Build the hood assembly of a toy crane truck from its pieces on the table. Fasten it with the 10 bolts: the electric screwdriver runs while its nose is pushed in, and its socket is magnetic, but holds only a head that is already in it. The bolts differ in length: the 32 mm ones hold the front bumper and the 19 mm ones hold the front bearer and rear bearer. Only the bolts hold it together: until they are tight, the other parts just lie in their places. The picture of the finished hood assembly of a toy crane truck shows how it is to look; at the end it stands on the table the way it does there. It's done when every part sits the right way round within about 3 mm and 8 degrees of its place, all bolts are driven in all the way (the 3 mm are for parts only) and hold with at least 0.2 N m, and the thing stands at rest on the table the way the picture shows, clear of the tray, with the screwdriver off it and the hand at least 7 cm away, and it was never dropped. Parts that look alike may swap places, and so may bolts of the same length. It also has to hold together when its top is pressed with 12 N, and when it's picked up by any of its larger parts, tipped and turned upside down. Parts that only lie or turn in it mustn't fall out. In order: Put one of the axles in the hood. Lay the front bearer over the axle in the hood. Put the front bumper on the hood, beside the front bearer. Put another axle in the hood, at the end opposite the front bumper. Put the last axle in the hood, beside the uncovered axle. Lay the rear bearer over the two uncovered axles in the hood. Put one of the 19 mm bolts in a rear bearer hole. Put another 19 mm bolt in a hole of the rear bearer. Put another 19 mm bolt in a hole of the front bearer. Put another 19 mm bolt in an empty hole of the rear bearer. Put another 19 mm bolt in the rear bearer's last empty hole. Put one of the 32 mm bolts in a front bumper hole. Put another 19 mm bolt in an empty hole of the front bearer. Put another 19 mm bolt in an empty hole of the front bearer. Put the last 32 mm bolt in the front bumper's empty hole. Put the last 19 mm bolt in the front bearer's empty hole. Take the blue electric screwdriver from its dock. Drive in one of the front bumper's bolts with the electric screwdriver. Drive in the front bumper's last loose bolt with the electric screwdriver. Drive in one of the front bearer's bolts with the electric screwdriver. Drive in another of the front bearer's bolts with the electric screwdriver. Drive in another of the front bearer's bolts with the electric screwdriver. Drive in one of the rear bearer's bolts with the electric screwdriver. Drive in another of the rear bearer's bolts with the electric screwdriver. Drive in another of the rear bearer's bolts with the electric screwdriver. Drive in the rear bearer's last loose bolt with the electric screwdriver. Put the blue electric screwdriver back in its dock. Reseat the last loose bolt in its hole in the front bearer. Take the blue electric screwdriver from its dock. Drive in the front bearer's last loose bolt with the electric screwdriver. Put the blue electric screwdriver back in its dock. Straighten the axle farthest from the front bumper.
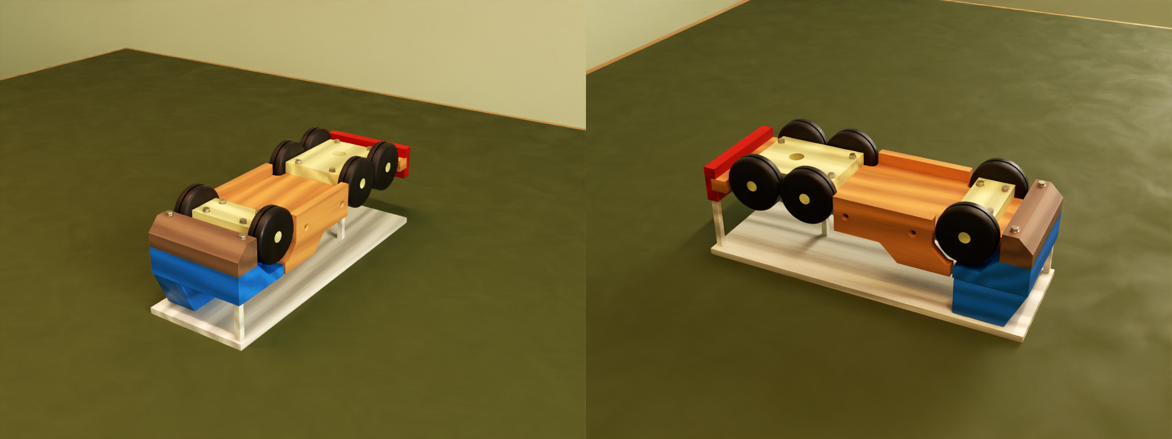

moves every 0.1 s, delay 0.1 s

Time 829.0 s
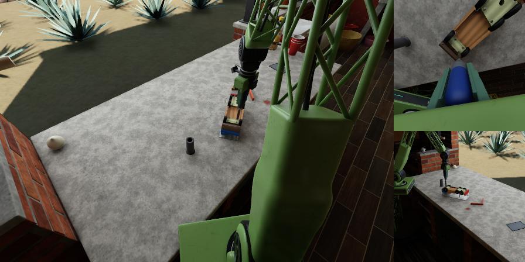C547 R546628414501600498569501572033e543475343 E492548

hold
hold
hold
hold
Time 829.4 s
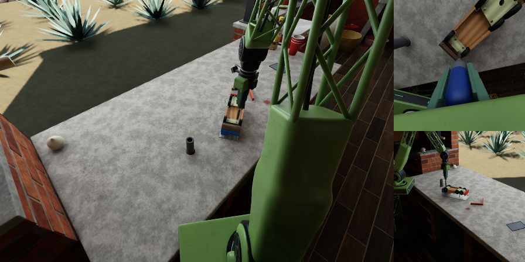C547 R546628414501600498569501572033e543475343 E492548

hold
hold
hold
hold
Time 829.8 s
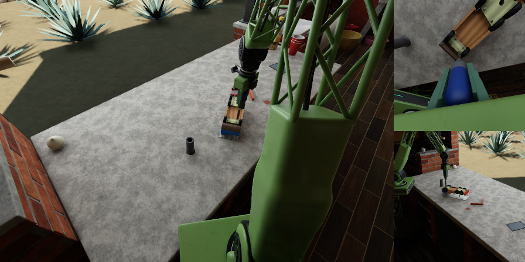C547 R546628414501600498569501572033e543475343 E492548

hold
hold
hold
hold
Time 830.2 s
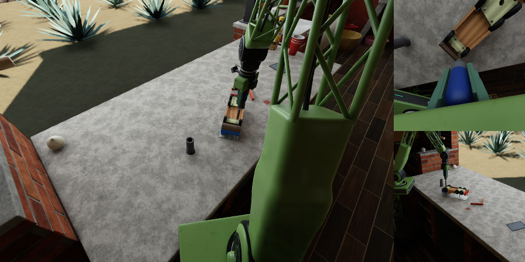C547 R546628414501600498569501572033e543475343 E492548

R499501500
R498503500
R498504500
R499504500
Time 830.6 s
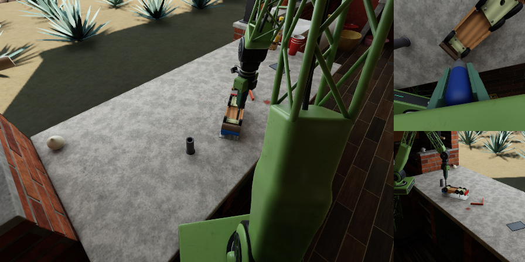C547 R545629414501600498569501572033e542475344 E492548

R500504500
R500504500
R500503500
R500503500
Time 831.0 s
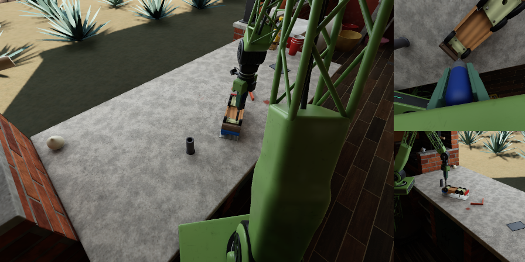C547 R545632414501600498569501572033e542476346 E492548

R501504500
R501504500
R500504500
R499504500
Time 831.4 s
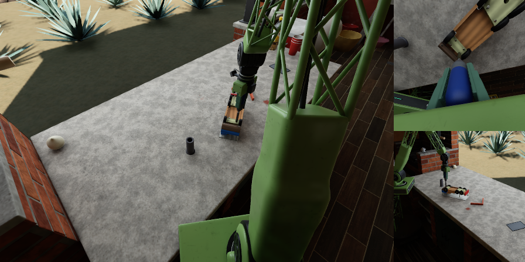C547 R545634414501600498569501572033e542477347 E492548

R500503500
R500504500
hold
hold
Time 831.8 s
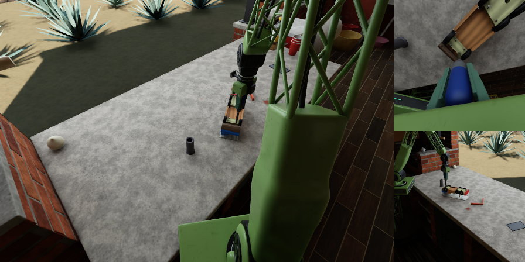C547 R545634414501600498569501572033e542477348 E492548

R500503500
hold
R500503500
R500503500
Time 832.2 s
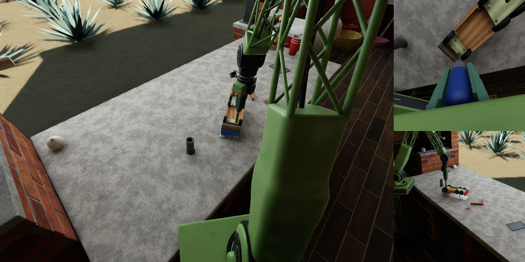C547 R545634414501600498569501572033e542477348 E492548

R500504500
hold
hold
hold
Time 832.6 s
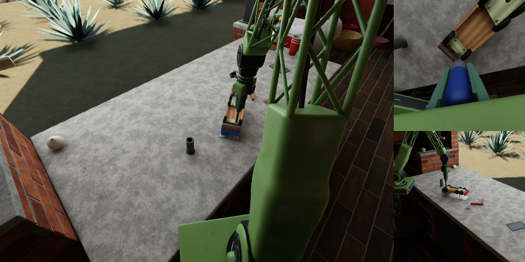C547 R545635414501600498569501572033e542477348 E492548

hold
hold
hold
R500504500
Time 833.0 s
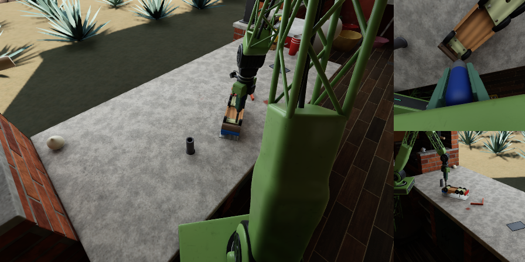C547 R545635414501600498569501572033e542477348 E492548

hold
hold
hold
hold
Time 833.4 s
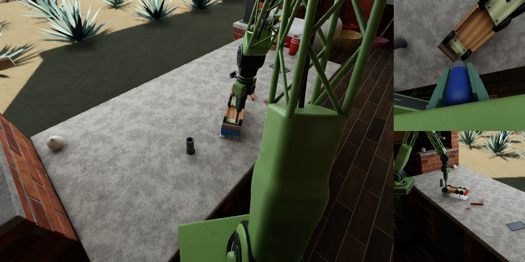C547 R545635414501600498569501572033e542477349 E492548

hold
hold
R500504500
hold
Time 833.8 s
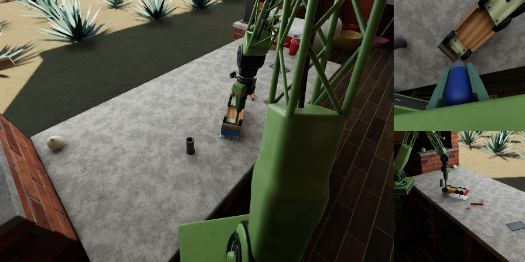C547 R545635414501600498569501572033e542477349 E492548

hold
hold
hold
hold
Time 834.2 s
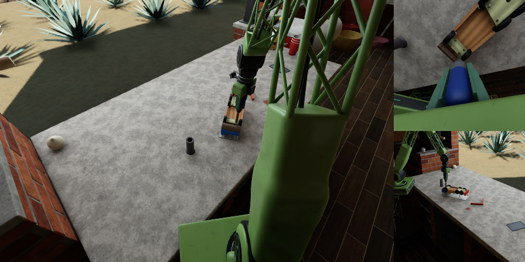C547 R545635414501600498569501572033e542477349 E492548

R500504500
hold
hold
hold
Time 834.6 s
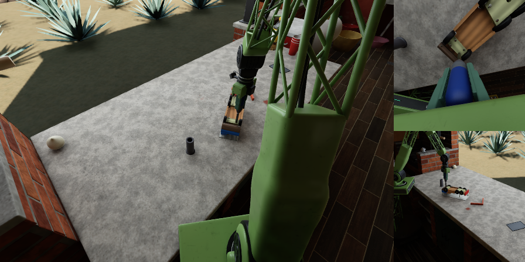C547 R545635414501600498569501572033e542477349 E492548

hold
R500504500
hold
hold
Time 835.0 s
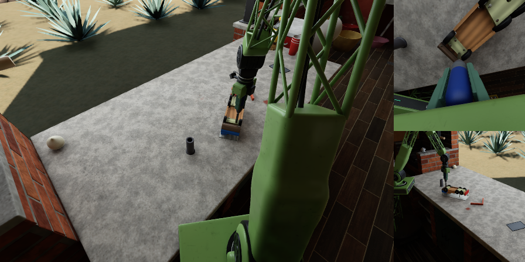C547 R545636414501600498569501572033e542478349 E492548

hold
hold
hold
R500504500
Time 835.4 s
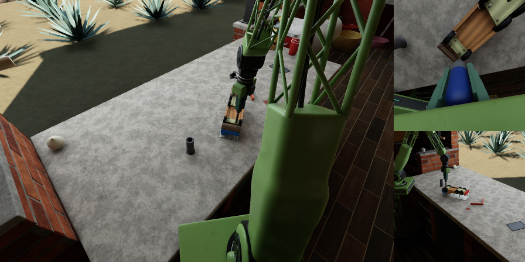C547 R545636414501600498569501572033e542478349 E492548

hold
hold
hold
hold
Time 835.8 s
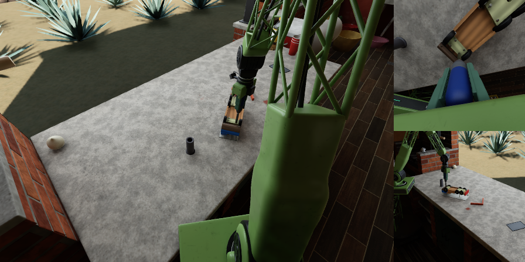C547 R545636414501600498569501572033e542478349 E492548

hold
hold
hold
hold
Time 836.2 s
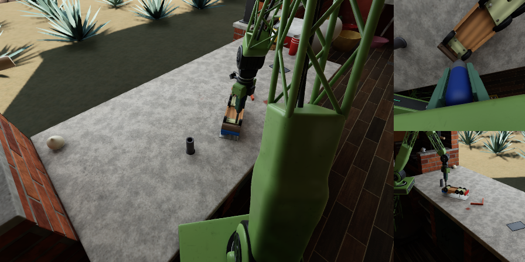C547 R545636414501600498569501572033e543478350 E492548

hold
hold
hold
hold
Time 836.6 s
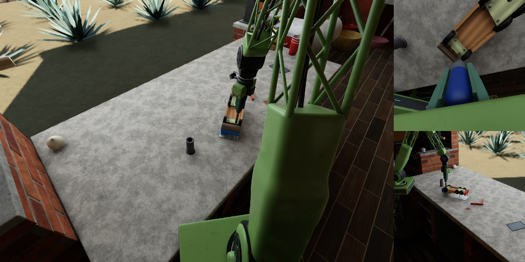C547 R545636414501600498569501572033e543478349 E492548

hold
R500504501
hold
hold
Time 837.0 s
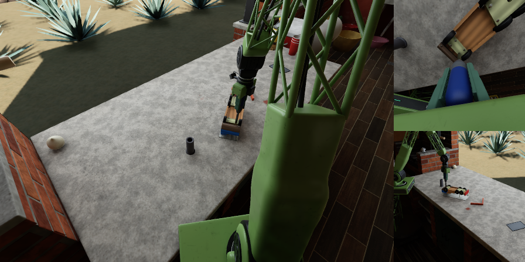C547 R545636414501600498569501572033e542478350 E492548

hold
R501503500
hold
hold
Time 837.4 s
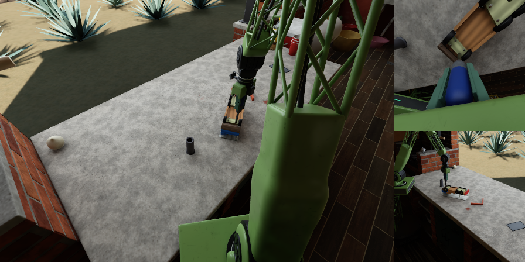C547 R545636414501600498569501572033e543478350 E492548

hold
hold
hold
hold
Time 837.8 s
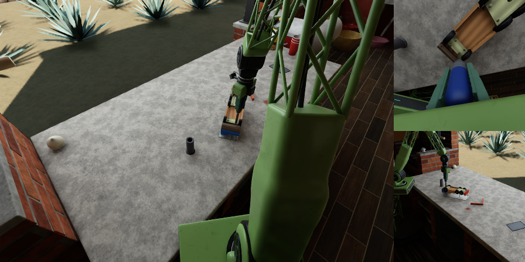C547 R545636414501600498569501572033e543478350 E492548

hold
hold
hold
hold
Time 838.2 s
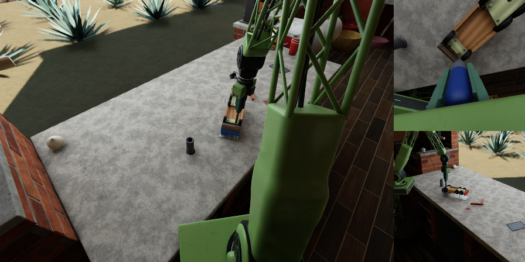C547 R545636414501600498569501572033e543478350 E492548

hold
hold
hold
hold
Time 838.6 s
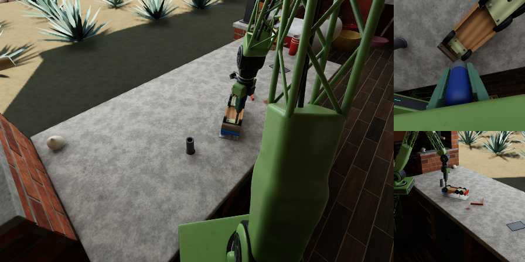C547 R545636414501600498569501572033e543478350 E492548

hold
hold
hold
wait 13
R502503502499500500500
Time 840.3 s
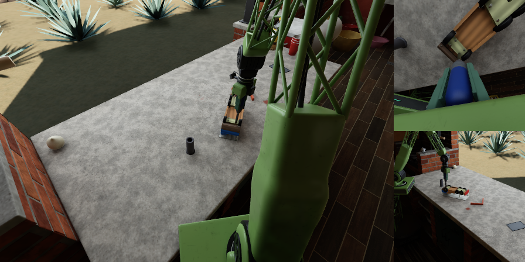C547 R545636414500600498569501572033e543478350 E492548

R503503503497500502500
R504503505495500505500
R505502505494500506500
R506503506494500506500
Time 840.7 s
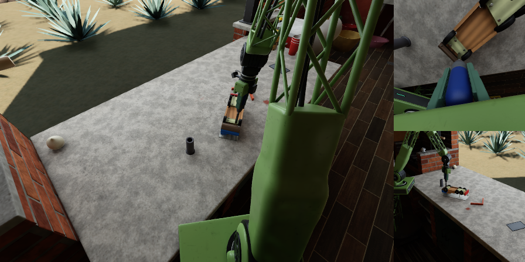C547 R547636416493599490569512572033e546480353 E492548

R506503506494500506500
R506503506494500506500
R506503505494500506500
R505503505494500506500
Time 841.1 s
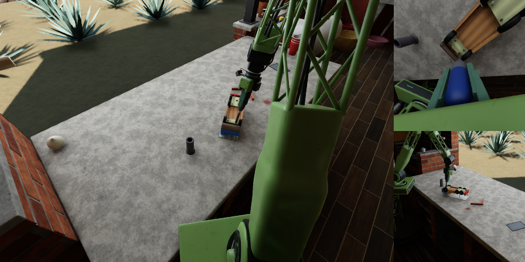C547 R549636419483596479567527570033e551484360 E492548

R505503505495500505500
R504498505496500504500
R504491505
R501487504502501499500
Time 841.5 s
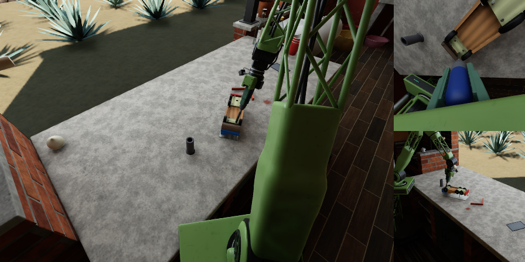C547 R551634421478594473565535568033e554487364 E492548

R497485504504501497500
R488488503507500494500
R479493501510500490500
R474494500512500488500
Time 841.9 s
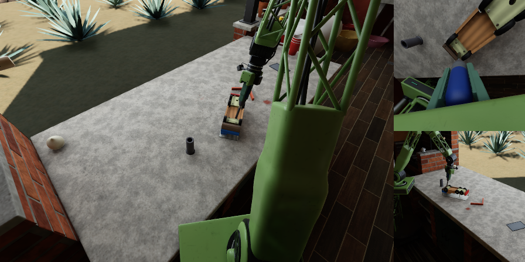C547 R546630422486598483568522570033e548482356 E492548

R475494501512500489500
R480495501510500491500
R487496501506500494500
R493497501503500497500
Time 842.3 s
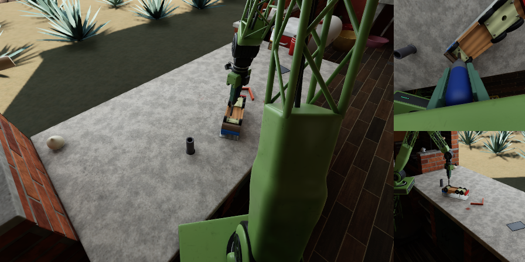C547 R538628422500600497569502572033e539477348 E492548

hold
hold
hold
hold
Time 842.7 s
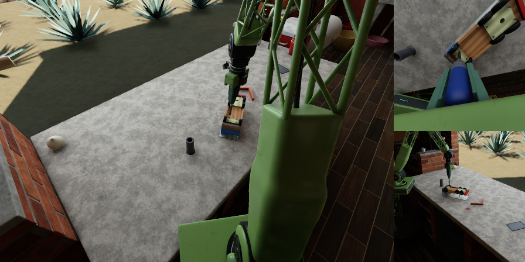C547 R537628422501600498569500572033e538477348 E492548

hold
hold
hold
hold
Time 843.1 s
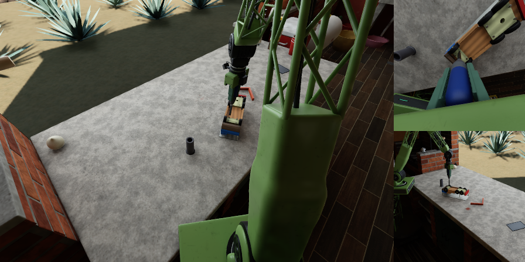C547 R537628422501600498569501572033e538477348 E492548

hold
hold
hold
hold
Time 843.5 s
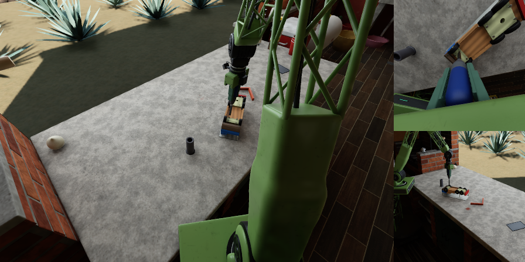C547 R537628422501600498569501572033e538477348 E492548

hold
hold
hold
hold
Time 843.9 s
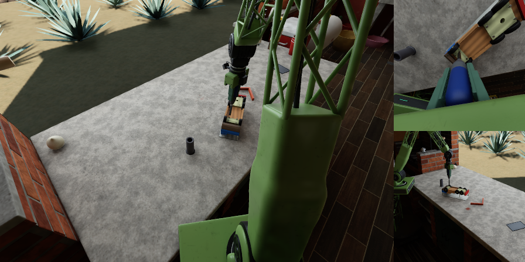C547 R537628422501600498569501572033e538477348 E492548

hold
hold
hold
hold
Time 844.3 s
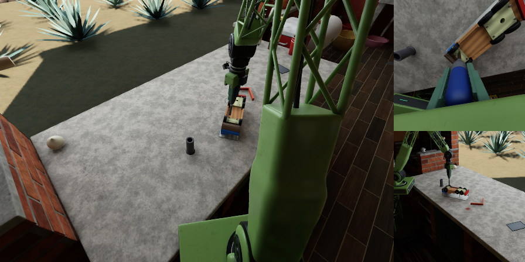C547 R537628422501600498569501572033e538477348 E492548

hold
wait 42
R500500501
R501502502
R501504502
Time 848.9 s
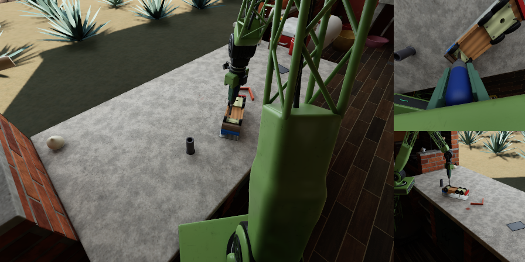C547 R537629423501600498569501572033e538477349 E492548

R500504501
R500503500
R500503500
R500504500
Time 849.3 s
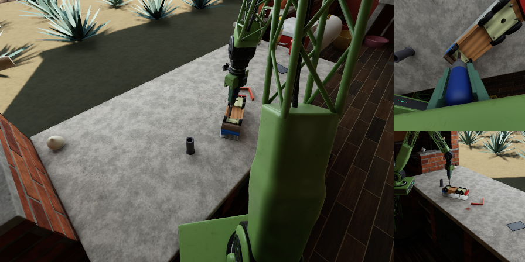C547 R537631423501600498569501572033e538478350 E492548

R500504500
R500504500
R500505500
R500505500
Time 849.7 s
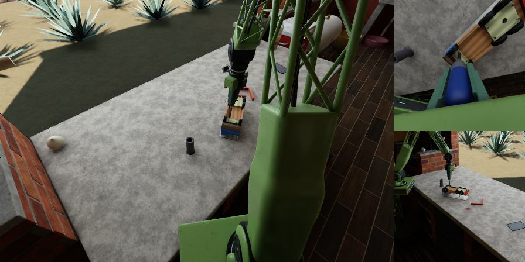C547 R537633423501600498569501572033e538479352 E492548

R501505500
hold
hold
R500503500
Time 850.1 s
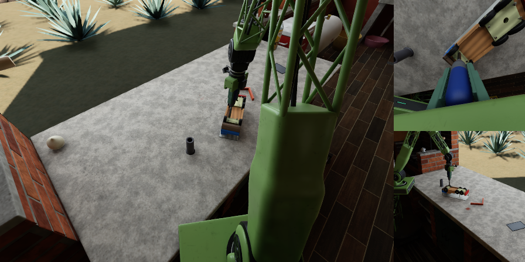C547 R537634423501600498570501572033e538479353 E492548

R500503500
R500503500
R500504501
hold
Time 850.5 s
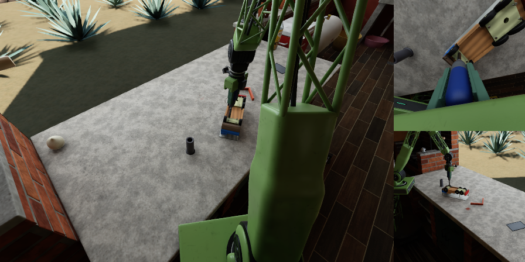C547 R537634423501600498570501572033e538479353 E492548

hold
R501503500
R501504500
hold
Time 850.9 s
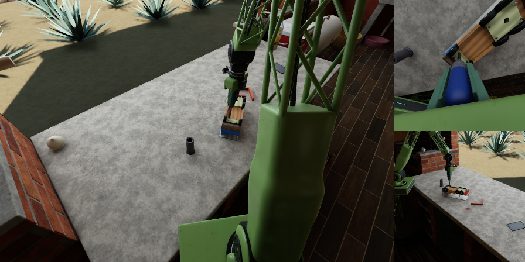C547 R537634423500600498570501572033e538480353 E492548

R500504500
hold
hold
R501504501
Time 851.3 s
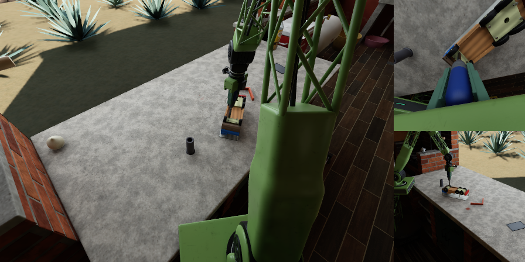C547 R537635423501600498569501572033e538480353 E492548

hold
hold
R500504500
hold
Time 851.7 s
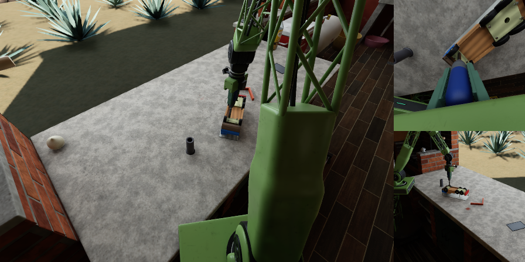C547 R537635423501600498570501572033e538480353 E492548

hold
hold
hold
R500504501
